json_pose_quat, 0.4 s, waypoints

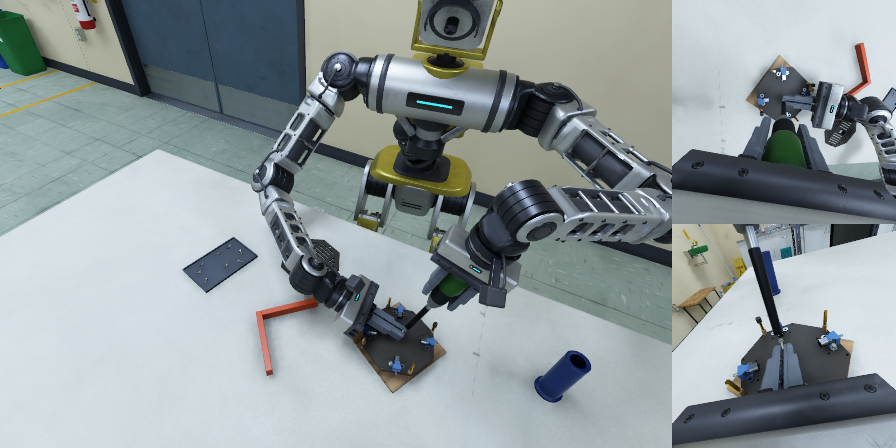R 465 43 36, 5 92 -38, 100 -5 0, 3. L 469 94 186, 0 -27 -96, -16 -95 27, 36. Base. Camera 856 24 658, -70 -21 -68, -32 95 4
{"right": {"position": [0.465, 0.043, 0.036], "rotation": [0.383, -0.602, -0.571, -0.406], "gripper": 0.003}, "left": {"position": [0.469, 0.094, 0.186], "rotation": [0.136, 0.987, -0.082, 0.010], "gripper": 0.036}, "base": [0.000, 0.000, 0.000]}

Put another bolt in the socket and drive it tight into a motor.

{"right": {"position": [0.465, 0.043, 0.032], "rotation": [0.382, -0.604, -0.572, -0.402], "gripper": 0.005}, "left": {"position": [0.469, 0.091, 0.175], "rotation": [0.137, 0.987, -0.082, 0.010], "gripper": 0.026}}
